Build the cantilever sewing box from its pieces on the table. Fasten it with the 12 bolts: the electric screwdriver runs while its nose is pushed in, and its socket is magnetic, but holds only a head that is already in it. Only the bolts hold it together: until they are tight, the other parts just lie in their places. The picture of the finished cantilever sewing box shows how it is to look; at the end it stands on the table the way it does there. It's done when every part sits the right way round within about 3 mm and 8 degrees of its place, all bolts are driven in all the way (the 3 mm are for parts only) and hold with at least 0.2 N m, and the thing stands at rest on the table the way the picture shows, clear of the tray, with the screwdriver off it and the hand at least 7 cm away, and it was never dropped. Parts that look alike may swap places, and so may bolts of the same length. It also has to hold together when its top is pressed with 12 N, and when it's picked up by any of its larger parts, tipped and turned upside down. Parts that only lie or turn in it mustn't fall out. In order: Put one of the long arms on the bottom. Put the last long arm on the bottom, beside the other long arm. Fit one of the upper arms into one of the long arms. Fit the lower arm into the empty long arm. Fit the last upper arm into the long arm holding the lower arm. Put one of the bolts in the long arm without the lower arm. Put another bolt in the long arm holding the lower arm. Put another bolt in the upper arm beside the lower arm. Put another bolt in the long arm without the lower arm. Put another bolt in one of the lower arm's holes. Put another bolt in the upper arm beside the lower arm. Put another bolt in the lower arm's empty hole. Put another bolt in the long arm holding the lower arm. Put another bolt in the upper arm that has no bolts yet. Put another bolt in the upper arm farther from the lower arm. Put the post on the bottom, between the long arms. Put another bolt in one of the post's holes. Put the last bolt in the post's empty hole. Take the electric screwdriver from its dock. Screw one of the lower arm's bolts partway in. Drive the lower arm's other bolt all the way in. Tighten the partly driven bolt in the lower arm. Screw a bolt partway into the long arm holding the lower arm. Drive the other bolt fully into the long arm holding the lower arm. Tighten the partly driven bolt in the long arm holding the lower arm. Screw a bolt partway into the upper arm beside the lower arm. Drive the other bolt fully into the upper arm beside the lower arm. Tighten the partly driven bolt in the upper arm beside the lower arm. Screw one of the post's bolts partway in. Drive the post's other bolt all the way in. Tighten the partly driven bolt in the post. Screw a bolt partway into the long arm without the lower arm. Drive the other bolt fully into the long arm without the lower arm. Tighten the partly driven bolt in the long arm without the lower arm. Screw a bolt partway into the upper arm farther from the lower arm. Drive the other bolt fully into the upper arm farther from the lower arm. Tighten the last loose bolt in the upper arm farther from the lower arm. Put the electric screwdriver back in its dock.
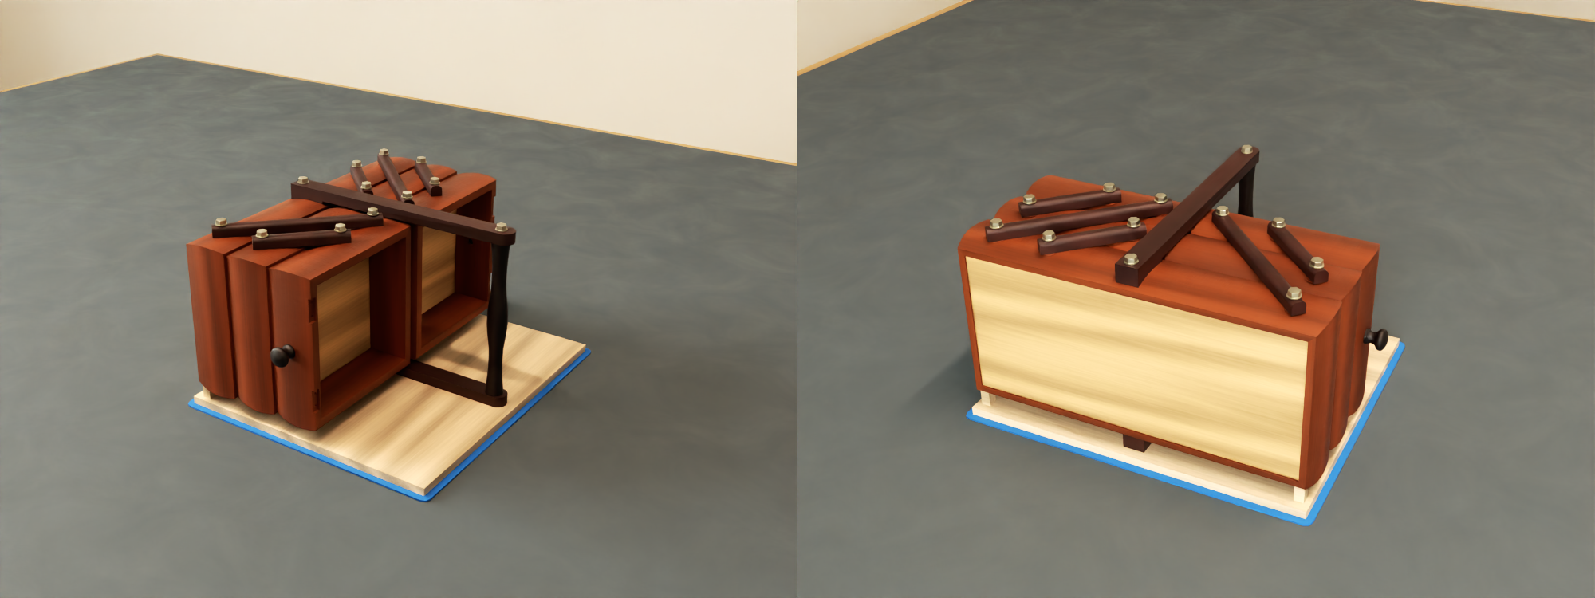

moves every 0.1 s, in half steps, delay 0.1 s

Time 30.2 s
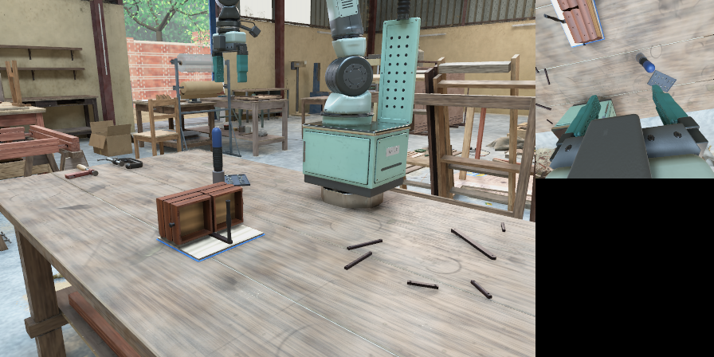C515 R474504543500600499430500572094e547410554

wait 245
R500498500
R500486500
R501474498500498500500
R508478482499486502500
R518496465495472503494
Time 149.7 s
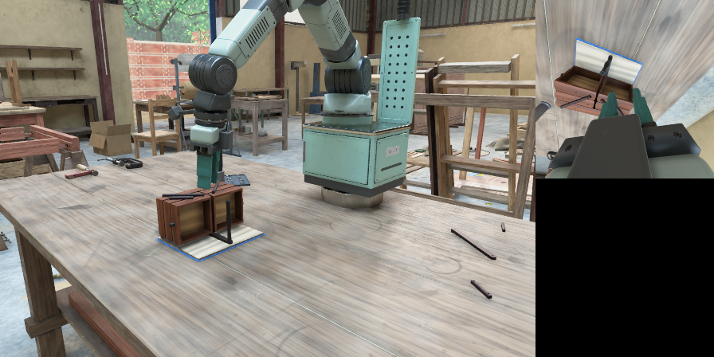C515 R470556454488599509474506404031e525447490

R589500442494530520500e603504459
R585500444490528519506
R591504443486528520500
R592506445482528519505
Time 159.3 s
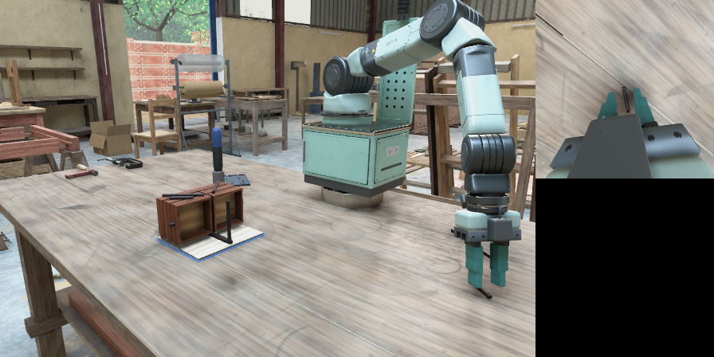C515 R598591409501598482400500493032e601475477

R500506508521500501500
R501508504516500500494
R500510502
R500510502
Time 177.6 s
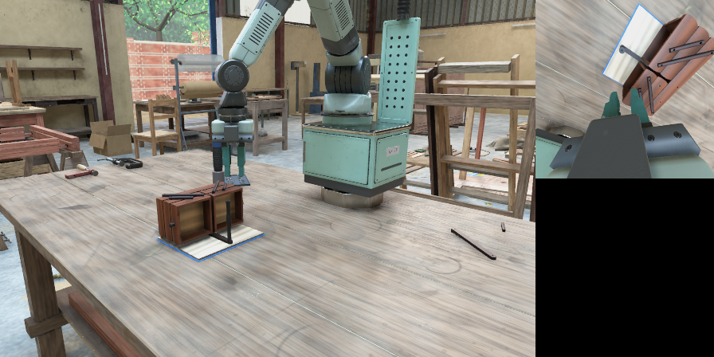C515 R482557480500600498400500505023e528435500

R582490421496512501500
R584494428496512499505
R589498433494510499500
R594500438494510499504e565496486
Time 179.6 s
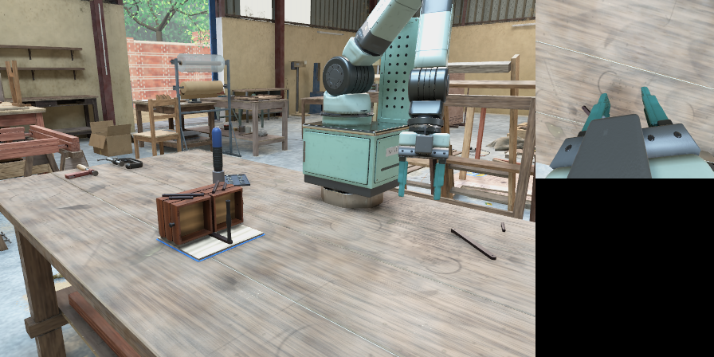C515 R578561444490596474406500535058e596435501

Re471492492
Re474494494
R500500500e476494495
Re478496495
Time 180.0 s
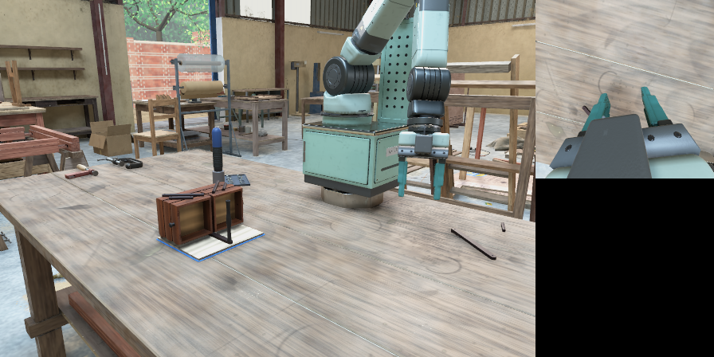C515 R578561444491596474406500535058e590434499

Re480496494
Re481496496
Re481498496
Re480498494
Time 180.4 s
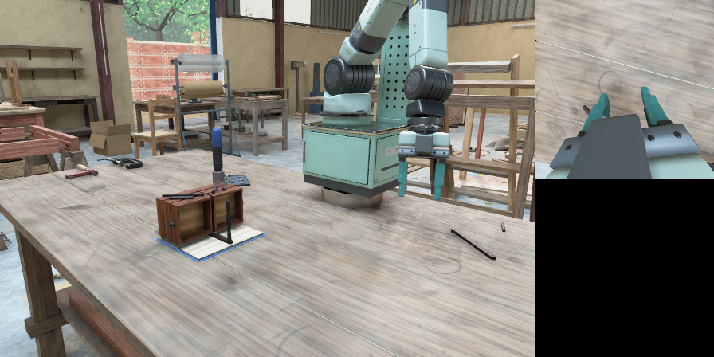C515 R579561444491596474406501535058e586433498

Re478498495
Re478498495
Re476498495
Re474498494
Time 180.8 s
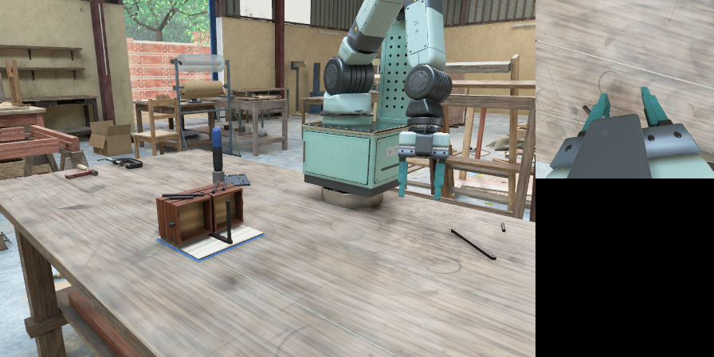C515 R579561445491596475406501535058e581432497

Re469498493
Re465500492
Re461500491
Re454502490
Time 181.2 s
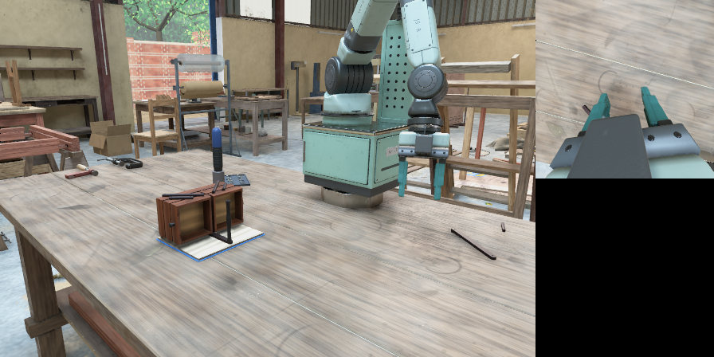C515 R579561445491596475406501535058e575432496

Re448504488
R515502504498502500505e469506489
R554510512495504503500
R591516519491504504500
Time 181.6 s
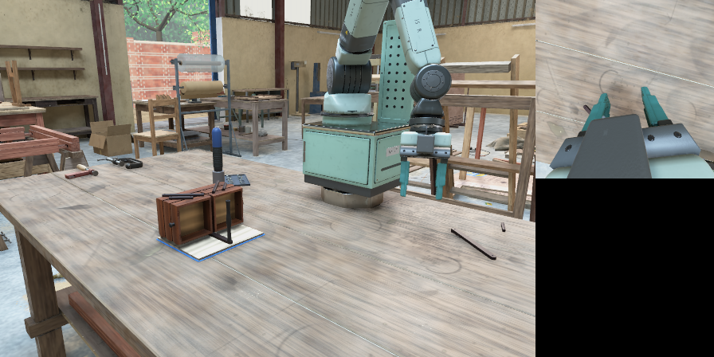C515 R581561445491596474407501536058e566433494

R607518526489504505500
R602518531489506505497
R599520536489506505500e587522512
R598522540489506505500
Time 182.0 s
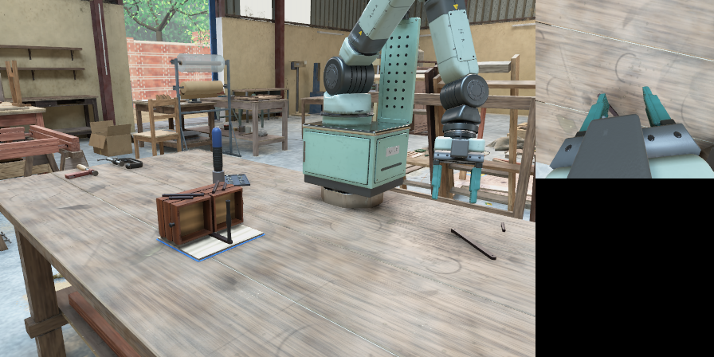C515 R602565451486593467408500539063e587436496

R597524544489506505500
R594524547489504505500
R591526554487504505500
R582526556487504505500
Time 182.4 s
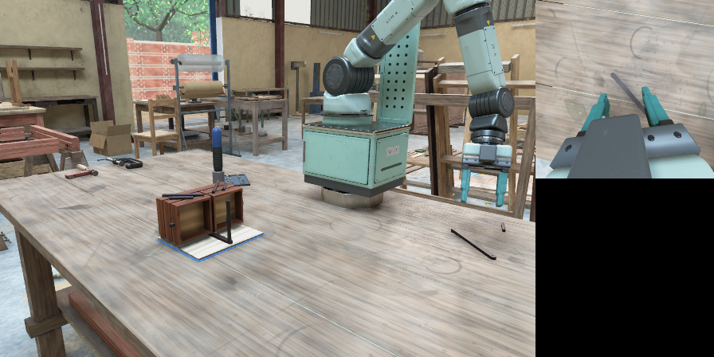C515 R622570461481590460410500543060e604442499

R578528559489502505500
R569528557489502505500
R562526553491502504500e568536541
R552524547491500504500
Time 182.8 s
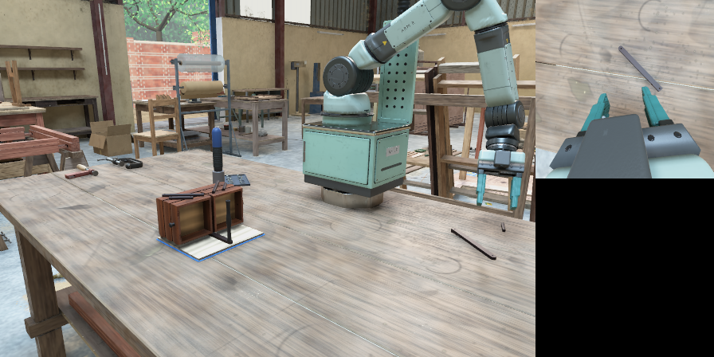C515 R638576473476585453411500545060e619450505

R545528543493500504500
R535532535495502503500
R521534520
R511536510498500500500
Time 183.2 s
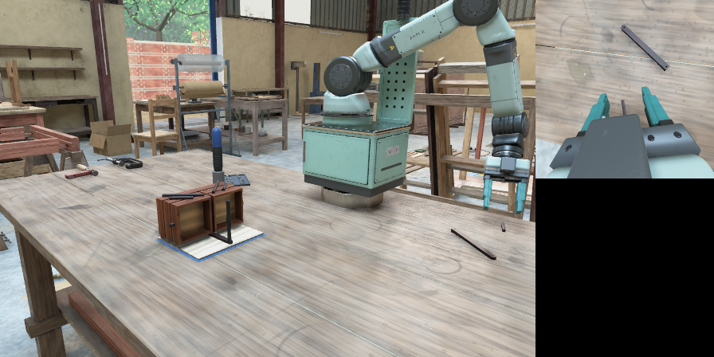C515 R646582481474582450411499546060e630457512

R503534503
R502528501
R500520500
R500512500
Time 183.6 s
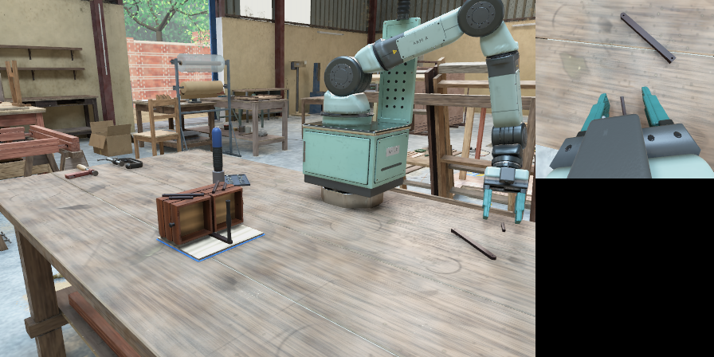C515 R647589482474582449411500546060e634463513

hold
hold
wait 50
R500500500500500500497
R502502501505500497500
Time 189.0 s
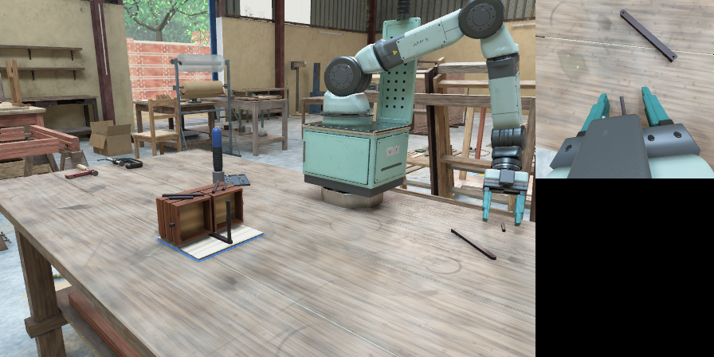C515 R647590482474582449411500545060e635465513

R504502501511500493494
R509502502520500491500
R511502503528500487494
R514502505533500484500
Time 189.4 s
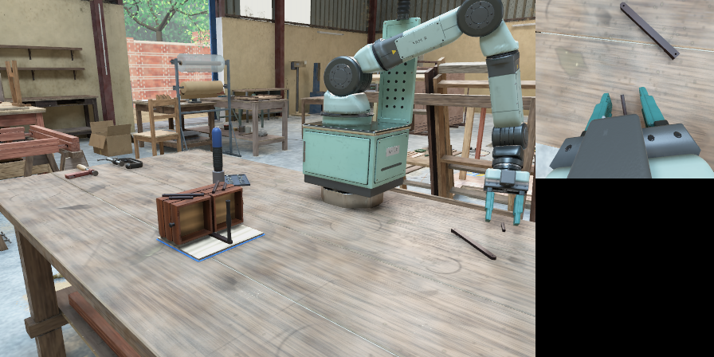C515 R648590482477587456411500545051e632463509

R514500505533498484494
R514500505531500484500
R512500505531500484494
R509500504527500485500
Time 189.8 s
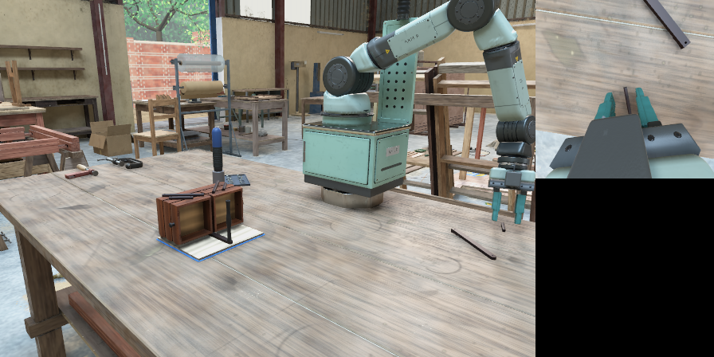C515 R651590483488597477411499545039e621461498

R509500502524500488494
R509502504520500491500
R507502502517500492494
R505506503511500493500
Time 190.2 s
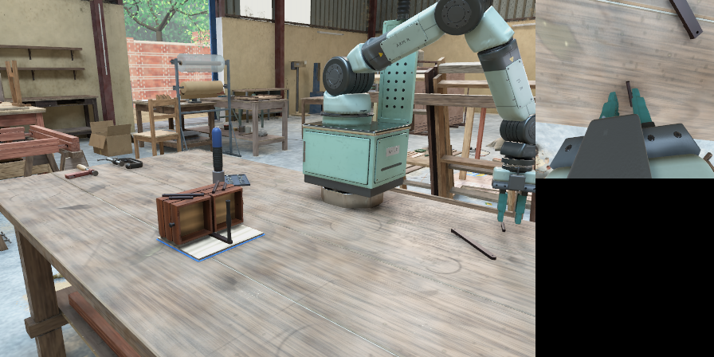C515 R653590484497600495411499545027e610463487

R502508501507500496497
R500510502
R500510500
hold
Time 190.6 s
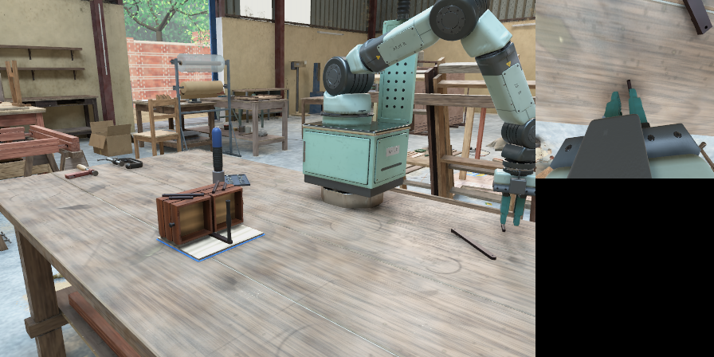C515 R654591484500600501411500545018e607466484

hold
R500500500
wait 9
R498502500
R496502501
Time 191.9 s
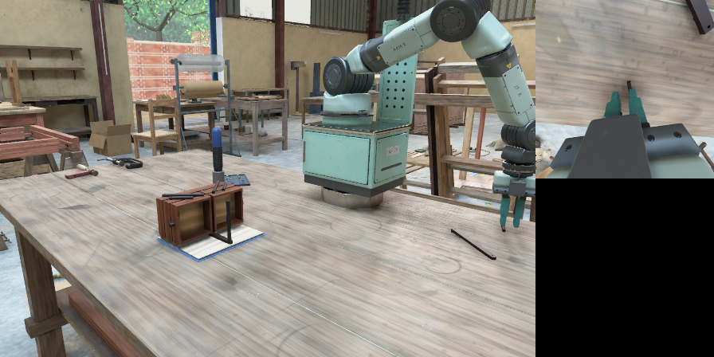C515 R654592484500600500411500545018e608466484

R496502501
R498502500
R500504500
hold
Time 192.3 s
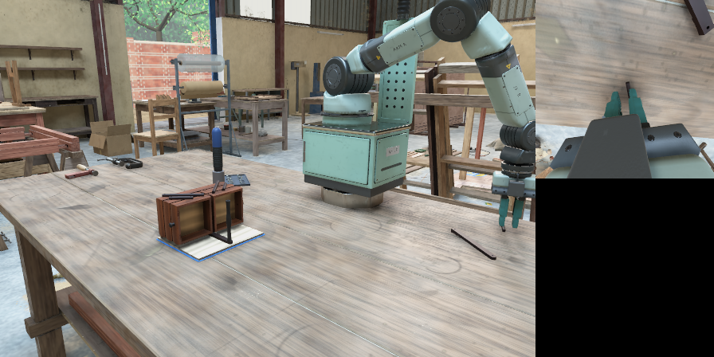C515 R653593484500600500411500545018e608466484

R500502500
R500502500
R500504500
hold
R500504500
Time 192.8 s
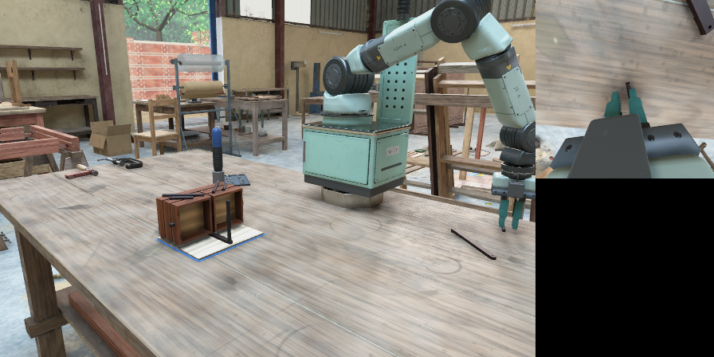C515 R653593484500600500411500545018e608467484

R500500500
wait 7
R500502500
R500504500
R496504501
R493504504
R491504504
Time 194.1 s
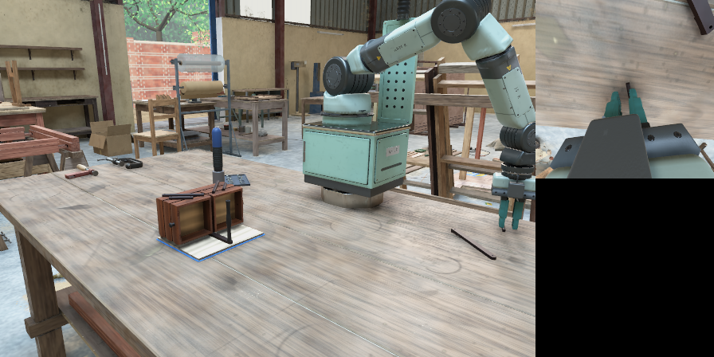C515 R653594484500600500411500545018e608467484

R491506504
R491506504
R493504504
R493500504
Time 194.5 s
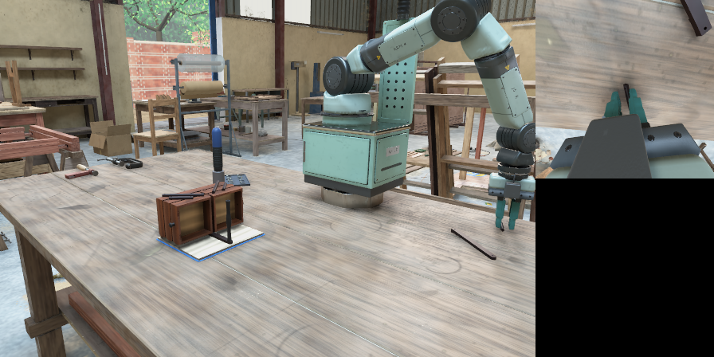C515 R651594485500600500411499545018e608466484

R493500504
R495500503
hold
hold
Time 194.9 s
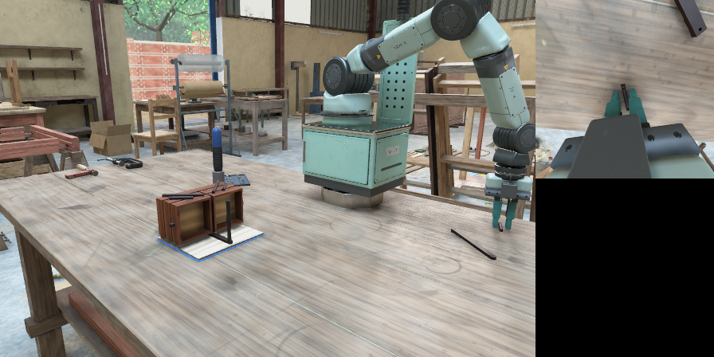C515 R650594486500600500411500545018e608465485

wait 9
R500502498
R500504498500498500500
R500506498
R500504500
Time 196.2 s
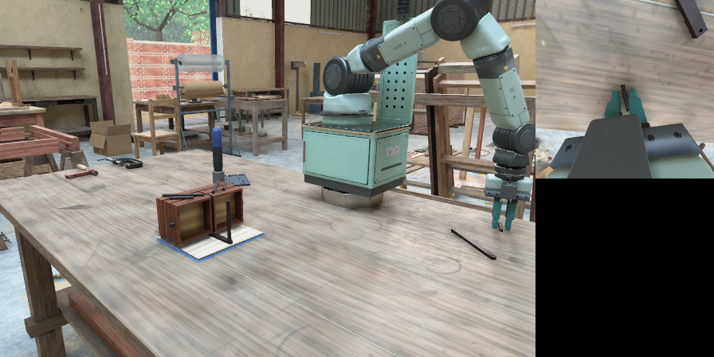C515 R650595486500600500410500544018e608466485

hold
hold
R500500500500500500494
hold
hold
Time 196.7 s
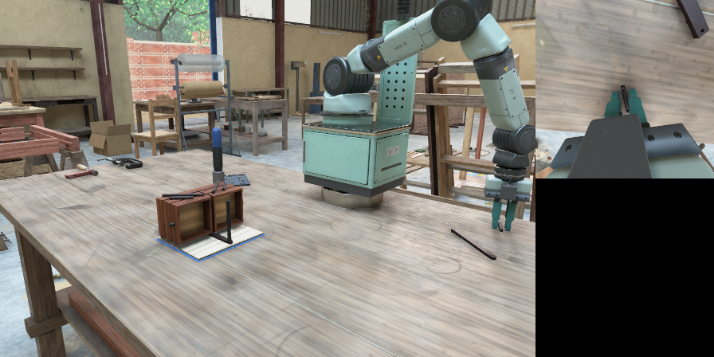C515 R650595486500600500410500544013e609466484

R500500500500500500496
hold
R500500500500500500497
hold
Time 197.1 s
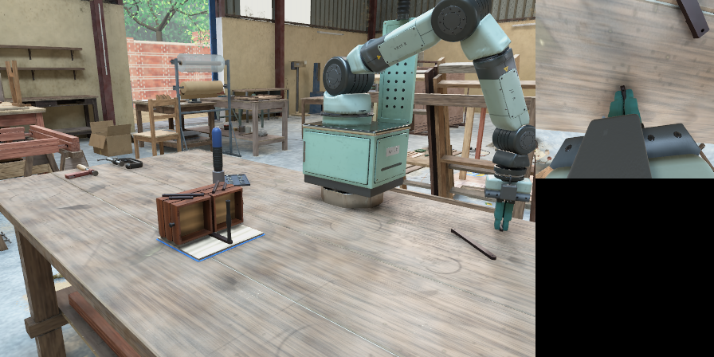C515 R650595486500600500410500544007e609466484

hold
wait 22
R500496500
R500484500
R495468497
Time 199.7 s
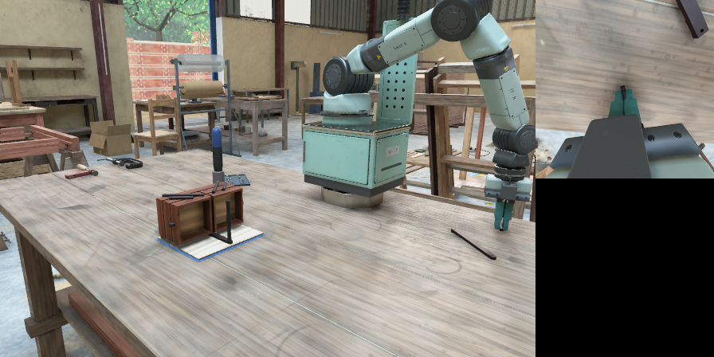C515 R650595486500600500410500544007e608466484

R484452494
R465448484500498500500
R435458470500494500500
R413472463500492500500e424466481
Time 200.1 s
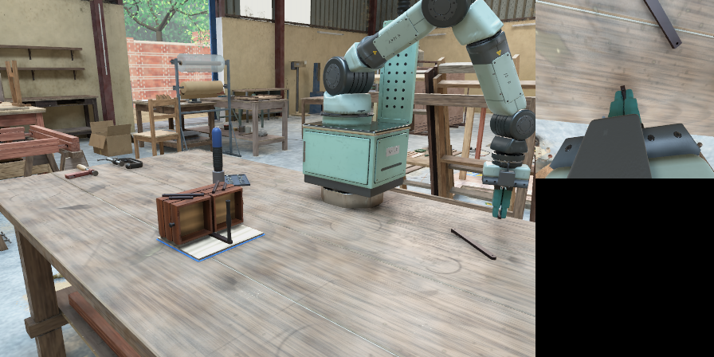C515 R645585483500600500410500543007e603459485

R404480461500492500500
R400482462500492500500
R399484467500494500500
R400484469500494500500
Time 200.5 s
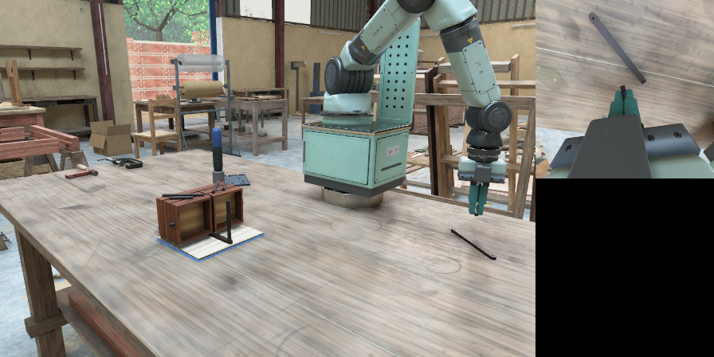C515 R624581475500600500407500538007e586452482

R398484471500492502500
R395484474500492502500e409482499
R395484476500494500500
R396484480500494500500
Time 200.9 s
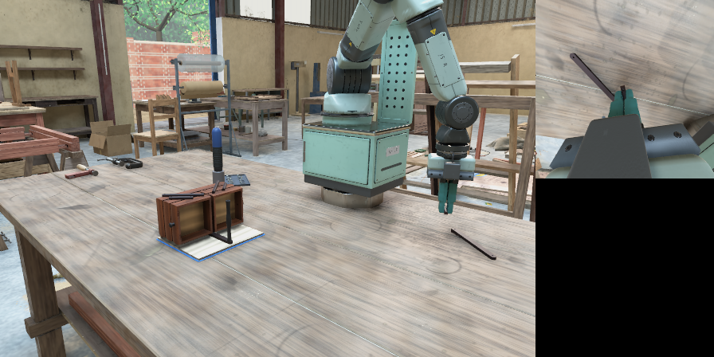C515 R602577469500600500406500533007e569447482

R397484482500492500500
R393484485500492500500
R394484488500494502500
R397484492500494502500
